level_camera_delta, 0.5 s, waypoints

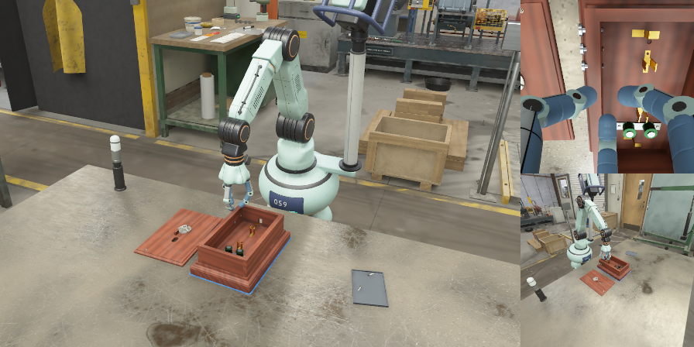R -69 762 1286, 0 100 2, 57 2 -82, 23, tips 0 -20 147, 17 10 146, -17 10 147. Base. Camera 907, 1 45 89, 100 -2 0

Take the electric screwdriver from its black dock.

R500500500500500500501t500500500i500500500m500500500 B501458500
